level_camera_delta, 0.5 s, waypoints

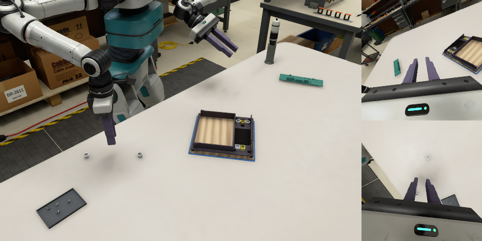R -227 633 742, 0 100 0, 13 0 -99, 27. L 193 518 1118, 74 47 -48, -63 25 -74, 27. Base. Camera 718, -1 61 79, 100 1 0

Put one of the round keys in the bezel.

R412528494500495500505 L501498500500500500500
